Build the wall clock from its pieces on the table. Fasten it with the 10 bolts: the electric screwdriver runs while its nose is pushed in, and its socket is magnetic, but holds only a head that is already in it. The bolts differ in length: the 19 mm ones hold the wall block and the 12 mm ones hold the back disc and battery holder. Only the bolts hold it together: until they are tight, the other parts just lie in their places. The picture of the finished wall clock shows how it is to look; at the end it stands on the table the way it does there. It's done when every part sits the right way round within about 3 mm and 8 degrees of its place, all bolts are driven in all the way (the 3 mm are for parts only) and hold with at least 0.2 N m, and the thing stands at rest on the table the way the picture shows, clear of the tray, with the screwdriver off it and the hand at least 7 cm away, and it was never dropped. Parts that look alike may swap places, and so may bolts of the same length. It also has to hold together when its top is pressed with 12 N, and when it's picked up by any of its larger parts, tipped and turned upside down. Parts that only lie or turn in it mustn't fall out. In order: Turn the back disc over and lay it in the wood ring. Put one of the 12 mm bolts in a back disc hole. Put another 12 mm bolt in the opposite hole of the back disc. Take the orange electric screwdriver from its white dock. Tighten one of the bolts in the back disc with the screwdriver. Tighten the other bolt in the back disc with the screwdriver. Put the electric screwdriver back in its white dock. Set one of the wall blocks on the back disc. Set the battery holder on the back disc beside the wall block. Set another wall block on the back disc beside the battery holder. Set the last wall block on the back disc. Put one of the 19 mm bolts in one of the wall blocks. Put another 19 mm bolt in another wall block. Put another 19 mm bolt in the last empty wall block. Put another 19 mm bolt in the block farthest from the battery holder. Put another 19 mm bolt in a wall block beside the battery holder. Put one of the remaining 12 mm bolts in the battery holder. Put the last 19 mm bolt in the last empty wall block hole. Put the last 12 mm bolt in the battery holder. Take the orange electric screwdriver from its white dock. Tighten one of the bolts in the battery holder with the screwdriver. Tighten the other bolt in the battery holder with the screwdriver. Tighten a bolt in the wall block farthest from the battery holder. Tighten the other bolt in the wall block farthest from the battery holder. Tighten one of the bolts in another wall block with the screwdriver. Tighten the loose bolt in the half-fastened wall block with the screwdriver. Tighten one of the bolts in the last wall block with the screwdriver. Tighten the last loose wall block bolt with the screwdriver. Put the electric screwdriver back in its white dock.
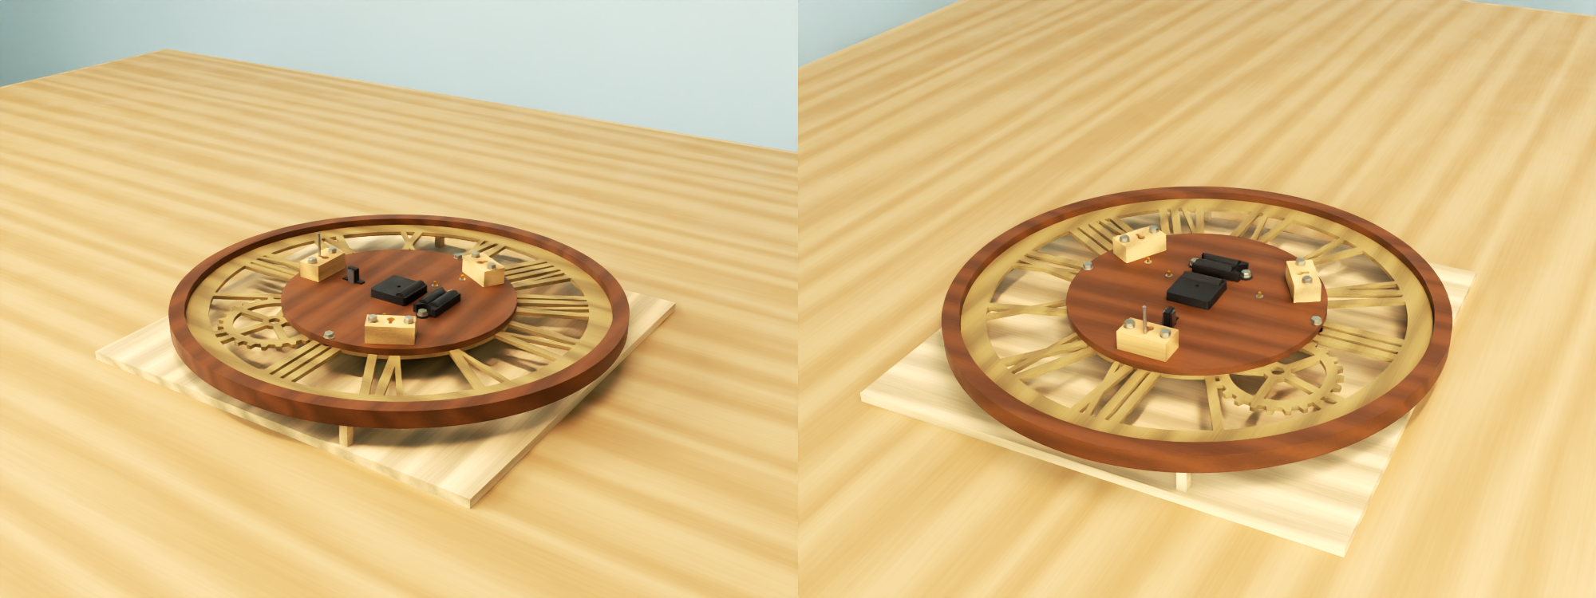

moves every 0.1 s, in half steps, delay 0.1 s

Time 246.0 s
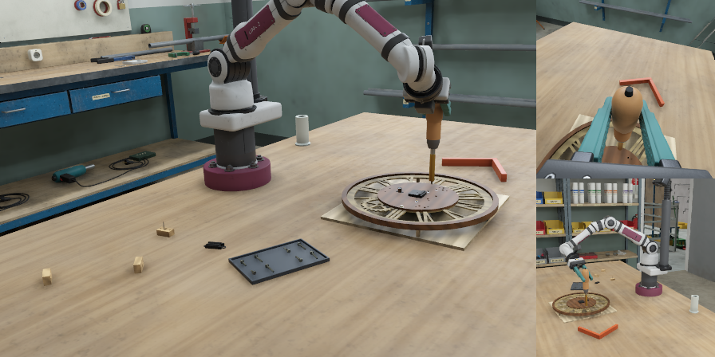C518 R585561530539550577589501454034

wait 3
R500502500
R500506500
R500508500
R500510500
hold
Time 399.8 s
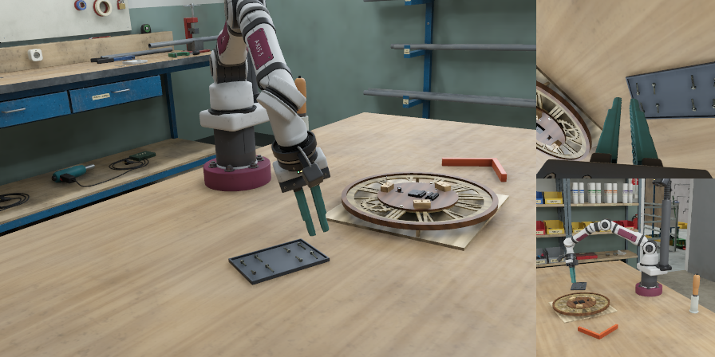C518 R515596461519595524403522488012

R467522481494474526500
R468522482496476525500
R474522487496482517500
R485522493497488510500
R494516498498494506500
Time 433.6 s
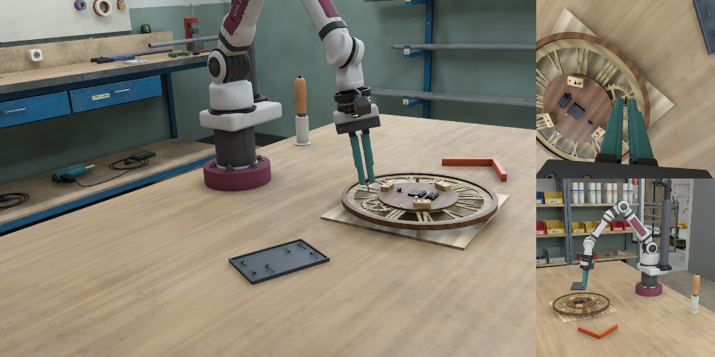C518 R544587499515599496401515507006

R530496542533520501500
R529498541533520501500
R526500541533520501500
R524502540534520502500
R523506539533518504500
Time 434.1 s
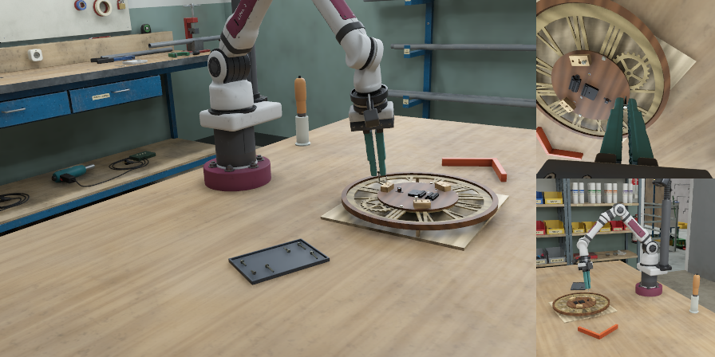C518 R552587510515596522405509528006

R519508533530516501500
R514514524523512500500
R508524512
R505522504504502501500
R502512501
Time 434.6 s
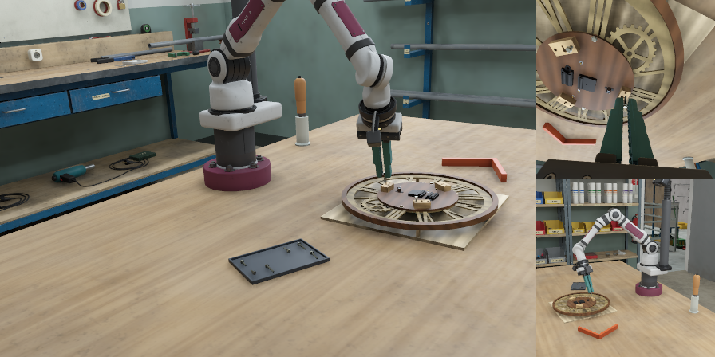C518 R556591516517590539408500539006

hold
hold
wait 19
R500502503
hold
hold
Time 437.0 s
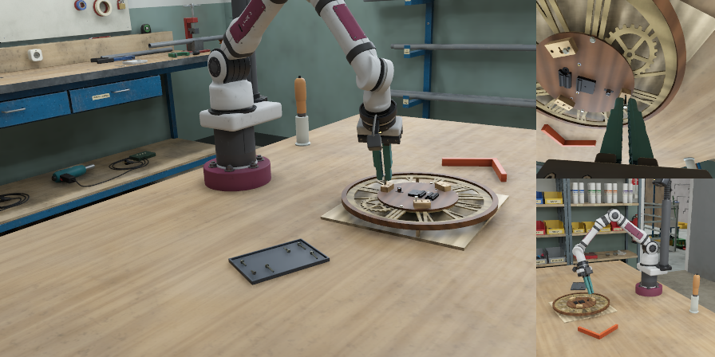C518 R556592516517590540408500539006

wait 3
R500502500
R500504500
R500506500
R500506500
R500506500
R501504498
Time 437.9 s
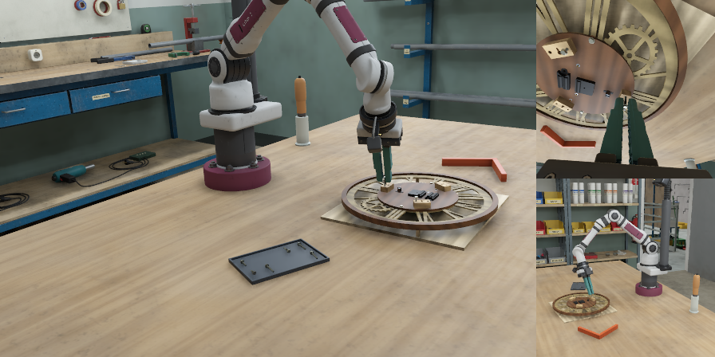C518 R556593516517590540408500539006

R501506498
R500508500
R500508500
R500510500
R500508500
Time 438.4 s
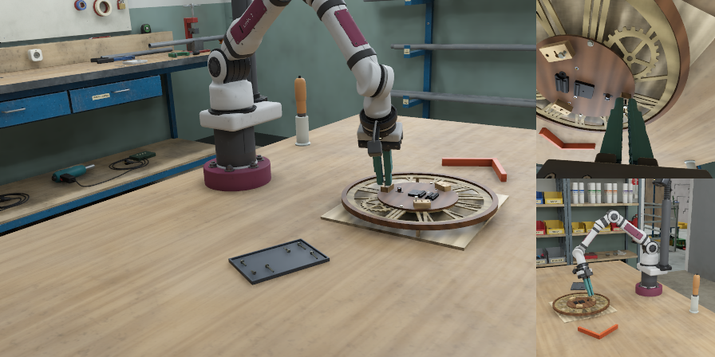C518 R556594516517590540408500539006

R500504500
hold
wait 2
R500502500500500500514
R500502500500500500504
hold
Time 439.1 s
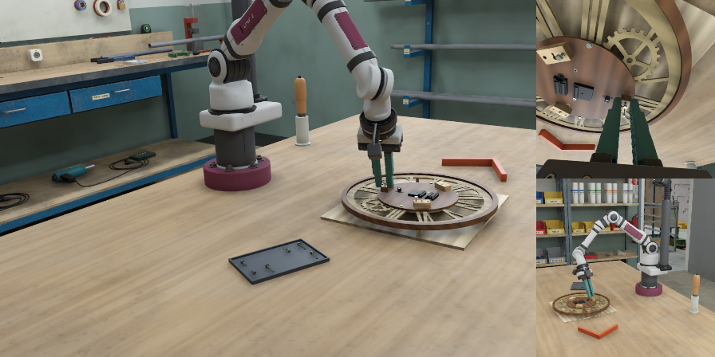C518 R556596516517590540408500539018

hold
hold
hold
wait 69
R498490499
R498472499
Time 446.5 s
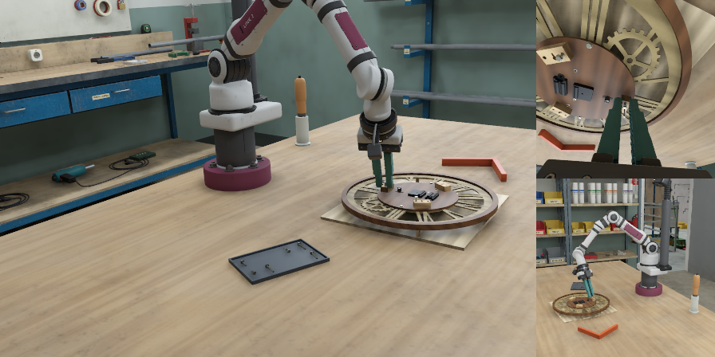C518 R556596516517590540408500539010

R497462495493498502500
R493466487482494506500
R489476478472490509500
R487486474468488510500
R484494472467488512500
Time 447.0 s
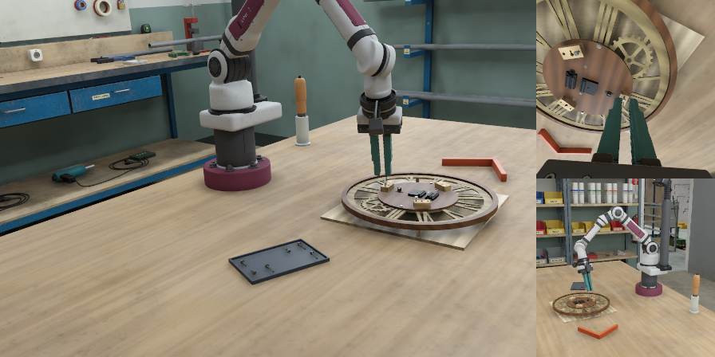C518 R554588513511596527406501535010

R484498469466486511500
R482498468464486510500
R482498465462486508500
R480498464462486505500
R480498461465486502500
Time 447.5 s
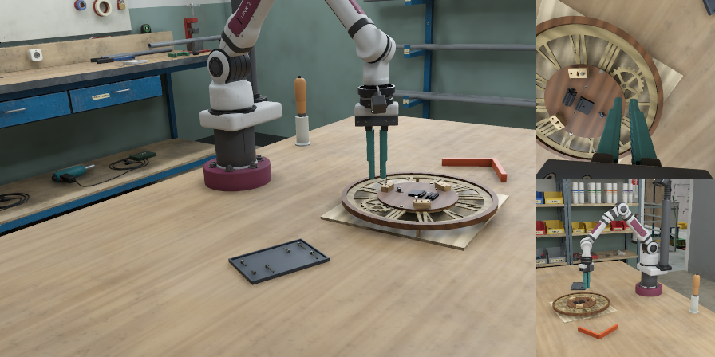C518 R550587504502600496403503522010

R478498457464484500500
R475498454465484495500
R474498453468484489500
R471500451473484483500
R473500457482488481500
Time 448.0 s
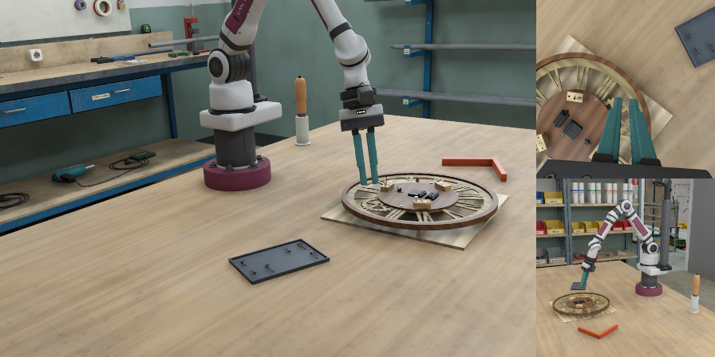C518 R544587493510594467401513506010

R478502470491492482500
R485502477497494487500
R488500483499496489500
R489498486500498490500
R489500486500500490500
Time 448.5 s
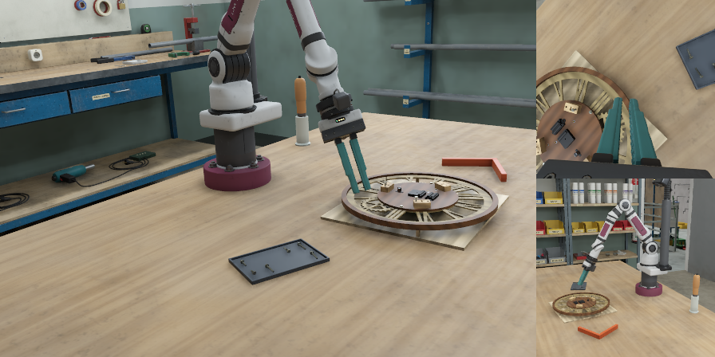C518 R539587487525590464404527499010

R490502484502500491500
R490502484503498490500
R487500484504498488500
R482502481510496485500
R476506476514494480500
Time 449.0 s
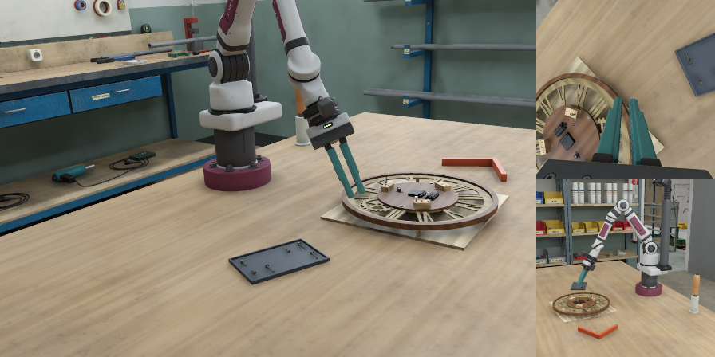C518 R536588483535588467407536498010

R469508472519492477500
R463510470523486478500
R457512470528480484500
R453514475528476494500
R455516479525474504500
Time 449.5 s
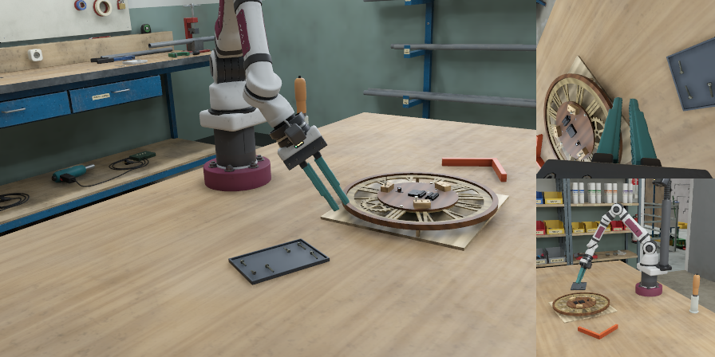C518 R527590475553584491415553496010

R458518482521472512500
R460518483516472518500
R463518485512474523500
R464516487511476527500
R466516488509478530500
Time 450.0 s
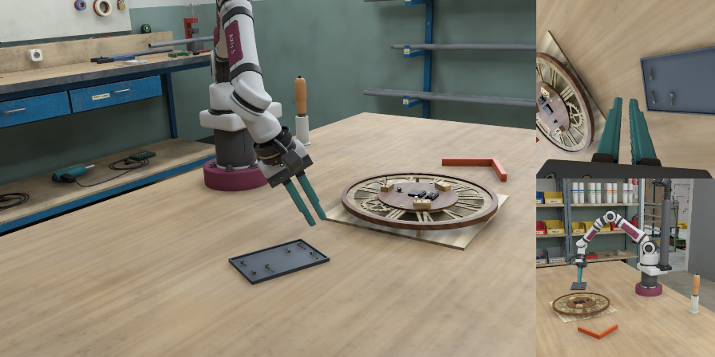C518 R516595471539590517411542483010

R466516488508478532500
R468514489506480533500
R469514488505482532500
R472514487504482534500
R475514490502484532500
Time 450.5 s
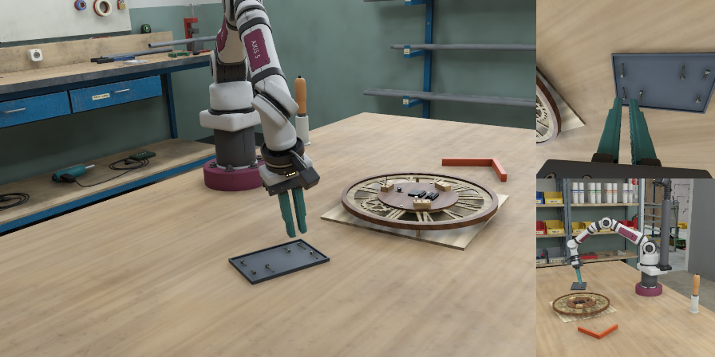C518 R506599468508596528407517468010

R478516492501488527500
R487518494501492518500
R493516497500496510500
R498510499499498504500
hold
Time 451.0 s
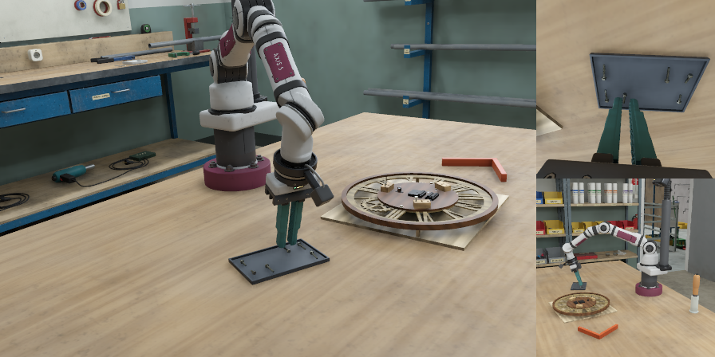C518 R502603466488595530408501461010

hold
hold
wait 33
R503502500500502500500
R506506499500504500500
R504508498500504500500
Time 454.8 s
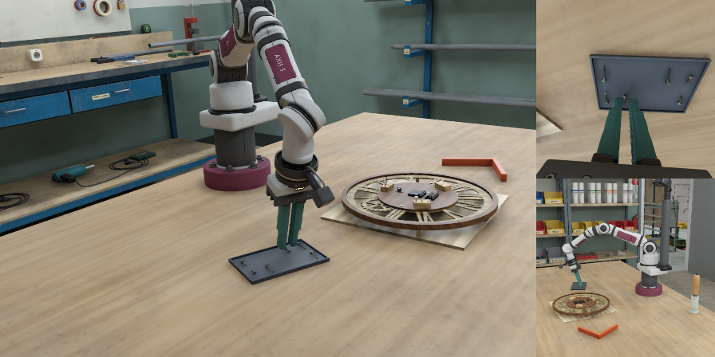C518 R502603466488595530408501461010

R501508498
R500508500
R500508500
R500508500
R500506500
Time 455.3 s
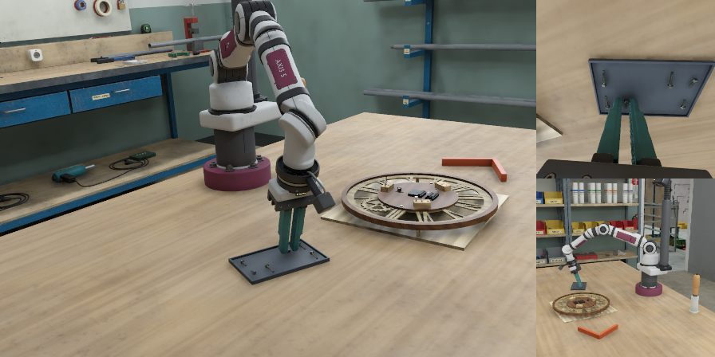C518 R503605466489595530407501463010

hold
R500502500
hold
hold
R500502500500500500490
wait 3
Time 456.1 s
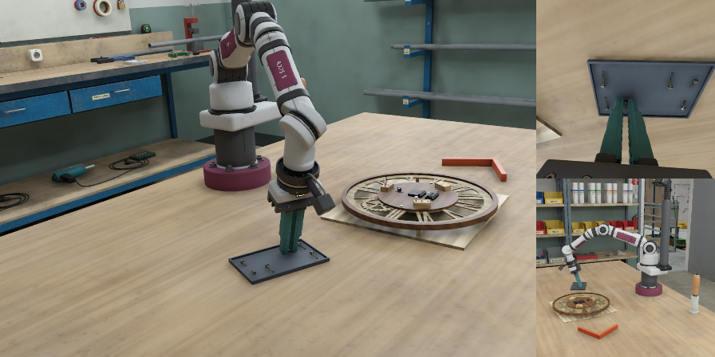C518 R503606466488595530407500463006

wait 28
R502500501
R505486504500498497500
R511468506499496494500
R524462514496488486500
R540462524492482478500
R552466531490478474500
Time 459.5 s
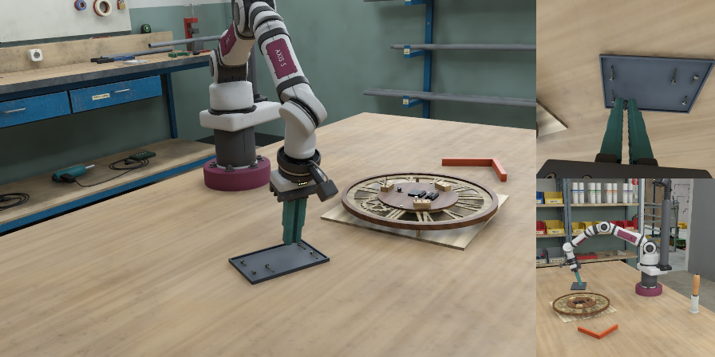C518 R505601467492596527409504459006

R556468532490476471500
R559470532490476471500
R556472532490476471500
R558476534490476471500
R559478535491474470500
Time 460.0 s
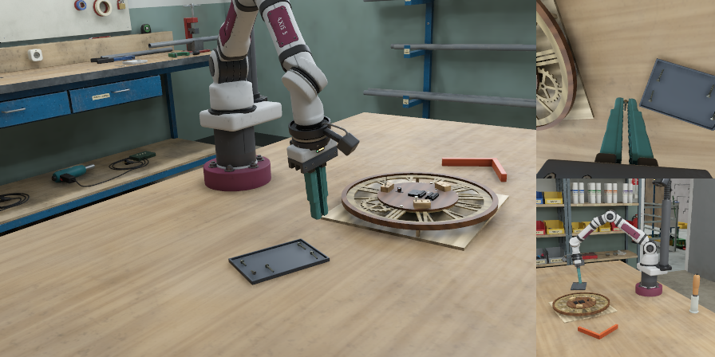C518 R519593476511598517423519440006

R561480536491474470500
R560482538488476470500
R558484536488476470500
R556486535491476470500
R558486534491474470500
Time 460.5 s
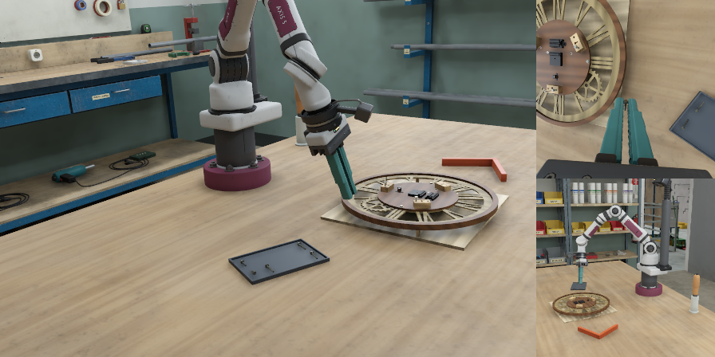C518 R534588485532594512444529422006

R556488535488474470500
R556490535488476470500
R555490537490476468500
R555492537490474468500
R556494535488474470500
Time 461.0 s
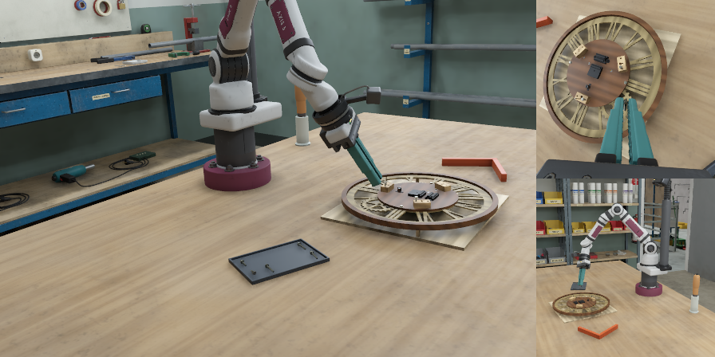C518 R549585494553584512471531409006

R558494536488476470500
R558496536488476470500
R556498535488474470500
R556500535488474470500
R555502537491476470500
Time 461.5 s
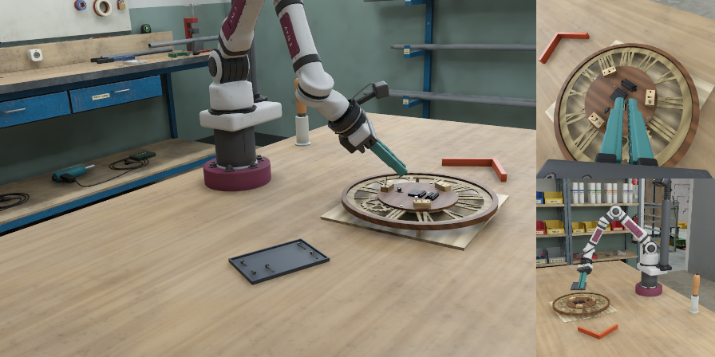C518 R563584504569570518500525403006

R554504538490476468500
R554506538488476470500
R554510538488476470500
R552514537490476471500
R548518533490478474500
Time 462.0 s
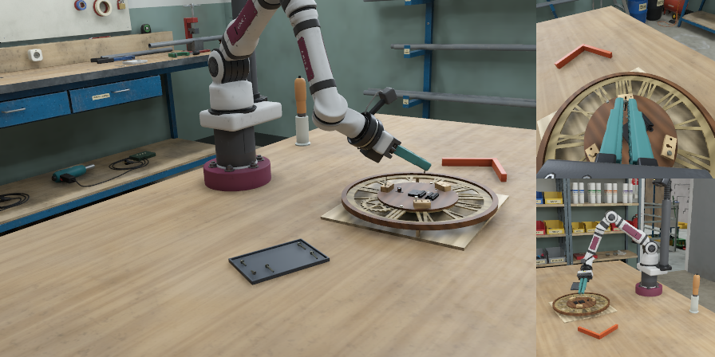C518 R577585514580553528526511404006

R535522523492484481500
R520524514496492486500
R509516505498496493500
hold
R502502501
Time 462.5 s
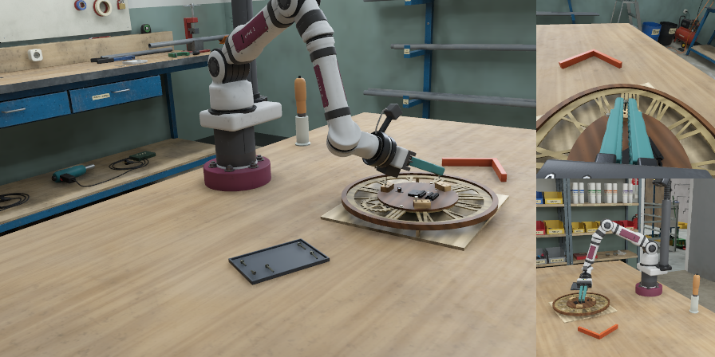C518 R585590519584542536539501408006

hold
hold
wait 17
R500504500500504500500
R498510499502508501500
R498510499503508503500
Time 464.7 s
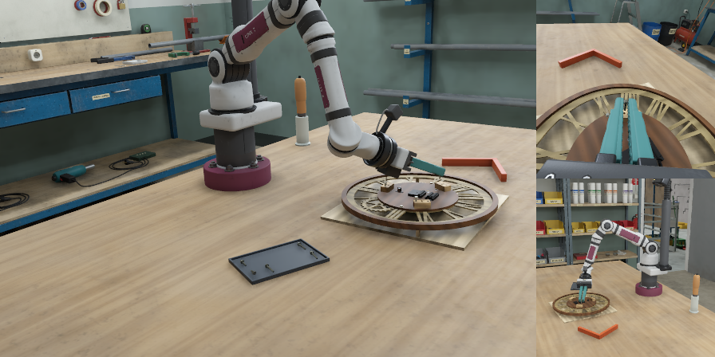C518 R585591519584542535538501408006

R500506500502504501500
hold
hold
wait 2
R500504500
R500508500
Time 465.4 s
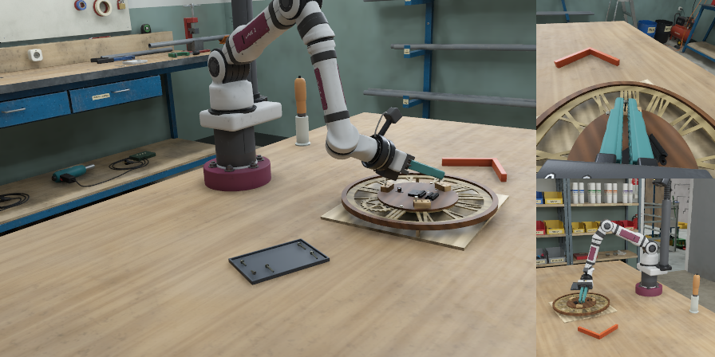C518 R585592519585542532535502406006

R500510500
R500508500
hold
R500502500
hold
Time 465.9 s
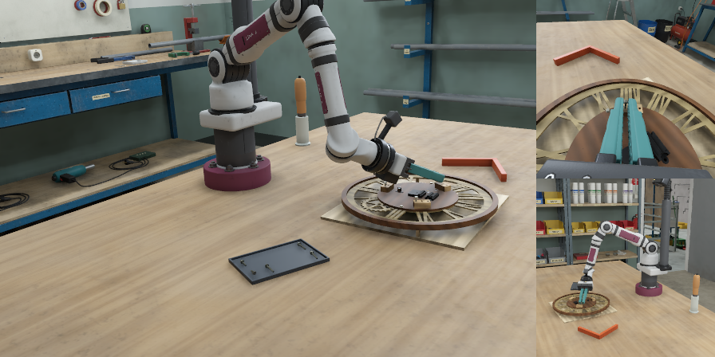C518 R585594519585542532535502406006

hold
R500500500500500500515
R500500500500500500504
hold
hold
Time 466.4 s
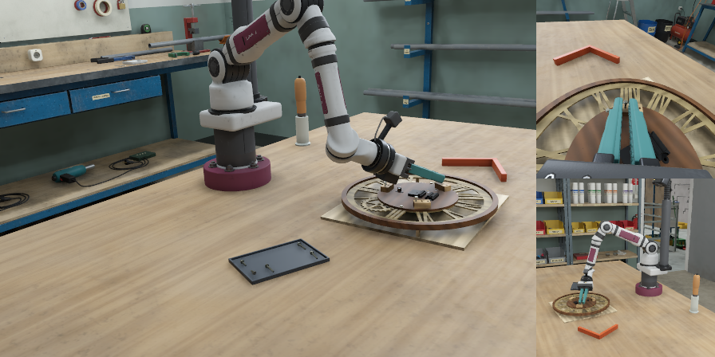C518 R585594519585542532535502406016

hold
hold
hold
hold
hold
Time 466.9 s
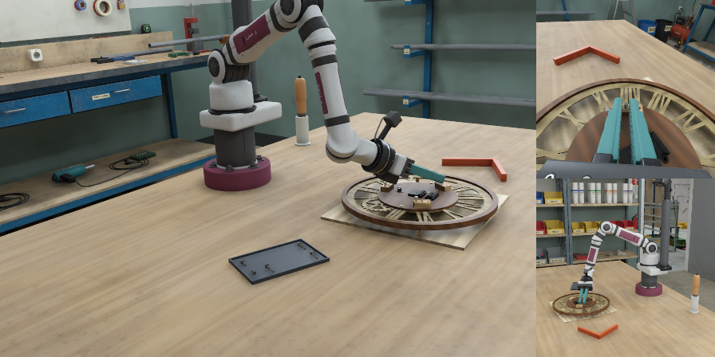C518 R585594519585542532535502406010

hold
hold
hold
hold
hold
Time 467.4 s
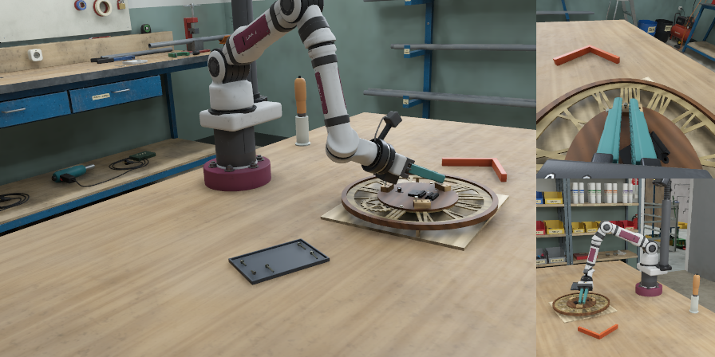C518 R585594519585542532535502406010

hold
hold
hold
hold
hold
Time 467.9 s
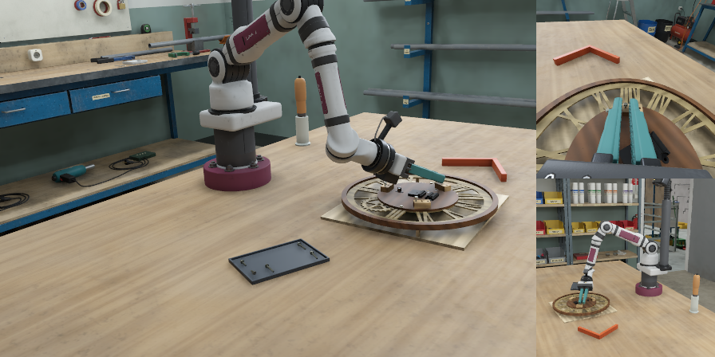C518 R585594519585542532535502406010

hold
hold
hold
hold
hold
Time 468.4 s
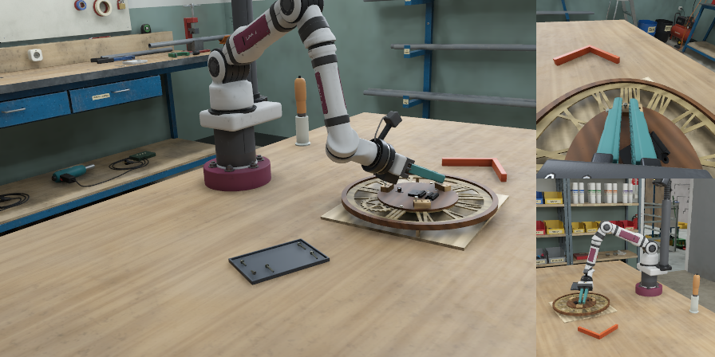C518 R585594519585542532535502406010

hold
hold
hold
hold
hold
